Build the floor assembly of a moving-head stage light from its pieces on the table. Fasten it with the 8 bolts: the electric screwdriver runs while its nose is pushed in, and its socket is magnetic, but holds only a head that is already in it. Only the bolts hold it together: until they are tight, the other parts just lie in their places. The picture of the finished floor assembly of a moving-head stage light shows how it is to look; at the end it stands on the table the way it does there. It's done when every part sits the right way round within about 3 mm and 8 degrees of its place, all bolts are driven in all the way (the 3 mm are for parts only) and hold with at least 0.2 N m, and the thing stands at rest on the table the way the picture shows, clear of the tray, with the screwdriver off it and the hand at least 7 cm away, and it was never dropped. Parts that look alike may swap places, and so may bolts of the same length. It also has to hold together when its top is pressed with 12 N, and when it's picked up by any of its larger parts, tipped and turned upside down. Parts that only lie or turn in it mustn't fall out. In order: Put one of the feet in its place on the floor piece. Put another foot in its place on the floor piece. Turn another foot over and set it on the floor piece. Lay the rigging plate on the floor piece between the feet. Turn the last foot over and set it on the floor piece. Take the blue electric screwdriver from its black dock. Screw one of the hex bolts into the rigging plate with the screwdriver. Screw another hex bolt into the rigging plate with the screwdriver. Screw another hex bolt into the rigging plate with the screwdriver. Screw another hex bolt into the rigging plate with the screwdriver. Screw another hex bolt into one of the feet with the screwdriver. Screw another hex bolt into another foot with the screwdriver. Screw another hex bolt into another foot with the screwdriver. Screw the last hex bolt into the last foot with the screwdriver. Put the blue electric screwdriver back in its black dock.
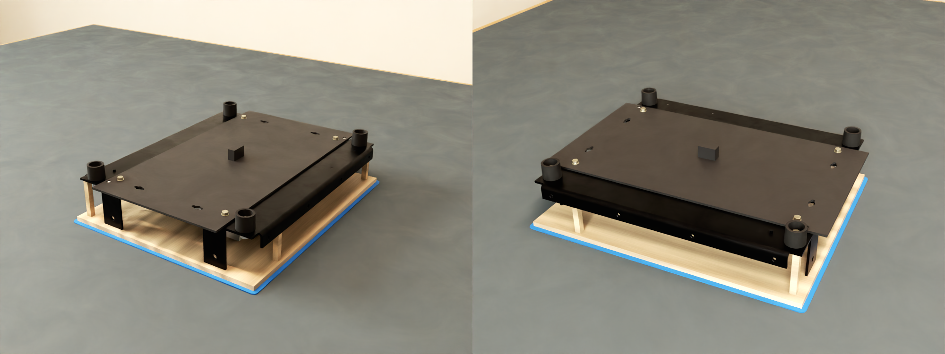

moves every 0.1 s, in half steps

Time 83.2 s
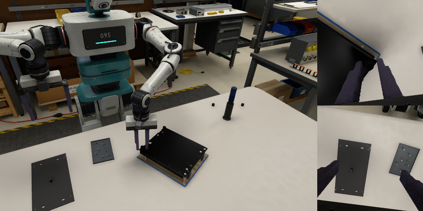C534 R397629425499600499590501544128e326562447 L488678430498600499401497488030e520588494

L502482499
L503466501500500500506
L507466506500490500500
L515476512500478500500e519476510
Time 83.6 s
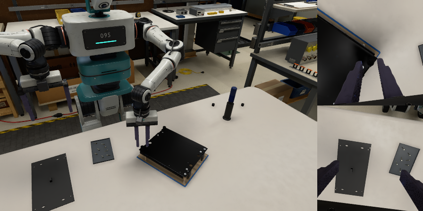C534 R397629425499600499590501544128e326562447 L489672431498600498401497485036e522585494

L520488520500468500500
L522496526500464500500
L524500525502462499500
L525498523501462502500
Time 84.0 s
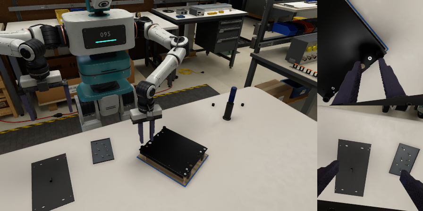C534 R397629425499600499590501544128e326561446 L494670436498600498409498459036e528582498

L523498523501464502500
L524498525500464500500
L522498526502462499500
L522498524502464499500
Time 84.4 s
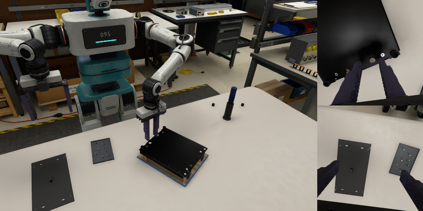C534 R397629425499600499590501544128e326561446 L499670442499600497424497435036e534581503

L514500514500478500500
L504500505500492500500
hold
hold
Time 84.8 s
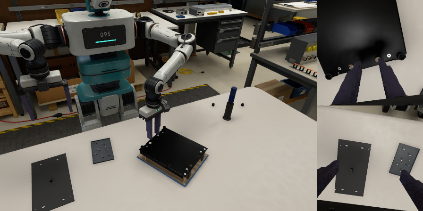C534 R397629425499600499590501544128e326561446 L500670444499600497431497427036e536580505

L500500500500500500500
L507500508500488500500
L518500519500472500500
L523498523500464500500
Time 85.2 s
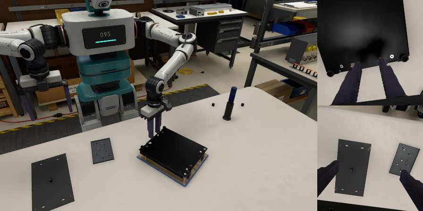C534 R397629425499600499590501544128e326561446 L502670446499600497439497421036e538580506

L523498523500462500500
L524500525500462500500
L524500525500462500500
L524498525500462500500
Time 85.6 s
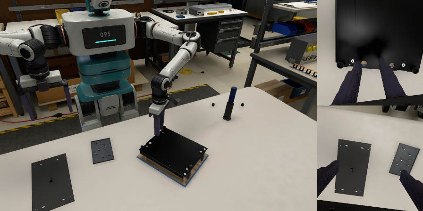C534 R397629425499600499590501544128e326561446 L507669452500600497465497406036e543579512

L522498524500464500500
L522500524501464502500
L524500525503462501500e517490524
L524500525502462499500
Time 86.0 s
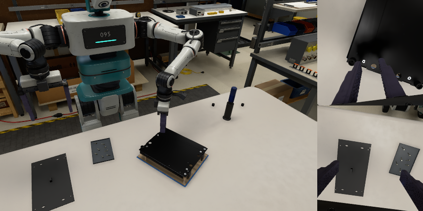C534 R397629425499600499590501544128e326562447 L512669458500600497493497400036e547578518

L522498524500464500500
L522498526500464500500
L522500526500462500500
L522500526500462500500
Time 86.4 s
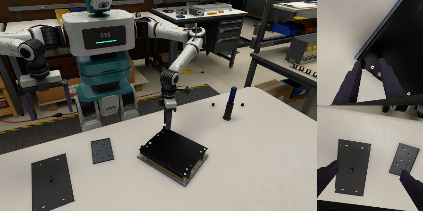C534 R397629425499600499590501544128e326562447 L516669463501600497522497402036e550577524

L524500525500462500500
L525500527502464499500
L525498527502464499500
L524500525500462500500
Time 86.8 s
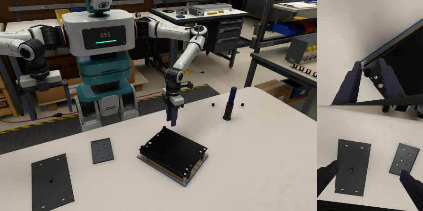C534 R397629425499600499590501544128e326562447 L521669469502600498549497413036e554577531

L523502523500462500500
L523502523500464500500
L524500525500464500500
L524500525500462500500
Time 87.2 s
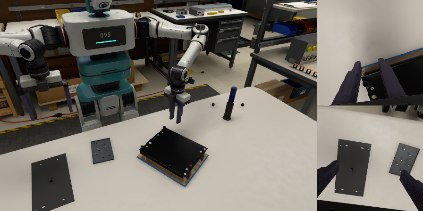C534 R397629425499600499590501544128e326562447 L526669475503600498572497430036e556578538

L523500523500462500500e508494527
L523500523500464500500
L523500523500464500500
L522502526502462499500
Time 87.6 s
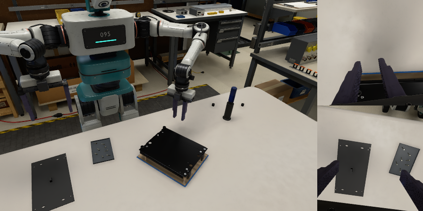C534 R397629425499600499590501544128e326561446 L530669480503600499588497454036e558577544

L523500523502462499500
L523500523500462500500
L523500523500464500500
L523500523500464500500
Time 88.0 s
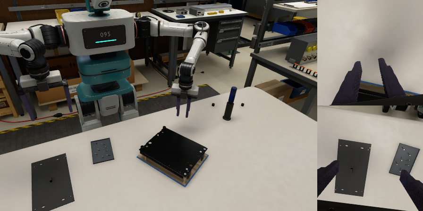C534 R397629425499600499590501544128e326561446 L535669485503600500598497481036e559577551

L523500523500462500500
L524500525500462500500
L524502525500464500500
L522502524500464500500
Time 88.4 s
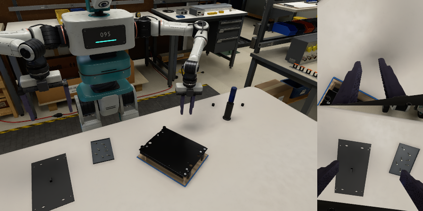C534 R397629425499600499590501544128e326561446 L540669489503600500599497510036e559578558

L522498524500462500500
L524498525500462500500
L524500525502462499500
L522502526502464499500e498494524
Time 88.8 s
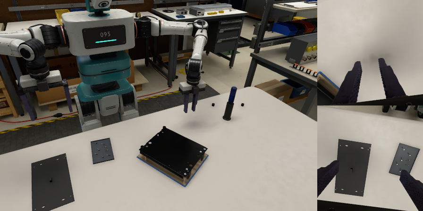C534 R397629425499600499590501544128e326561446 L545669494502600501592497538036e559578565

Re500500500 L524502525500464500500
L524502525500462500500e498498529
L522502526500462500500
L523500523500462500500
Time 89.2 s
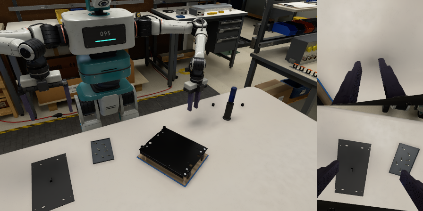C534 R397629425499600499590501544128e326561446 L551669499502600502578497563036e559577571

L524502525500464500500
L526502525500464500500
L524504525500462500500
L522504524500462500500
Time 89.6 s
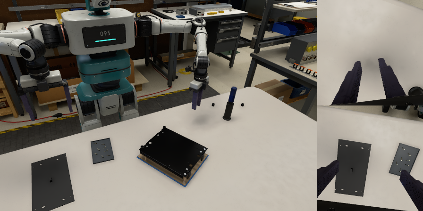C534 R397629425499600499590501544128e326561446 L556670505501600502556498583036e558578577

L523504523502464499500
L525506523501468491500
L530506523501472480500
L530506523503476473500
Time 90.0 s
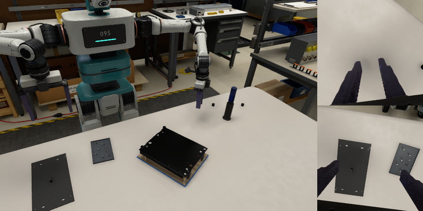C534 R397629425499600499590501544128e326561446 L562671509507600503534494594036e557578581

L530506523504476471500
L530504525504476469500
L529502526504478469500
L529504526504478471500
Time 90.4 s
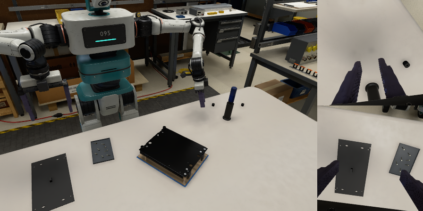C534 R397629425499600499590501544128e326561446 L569672515529595509514486598036e557579581

L529506526504478471500
L527506526504476471500
L526506525504476471500
L529506526504478469500
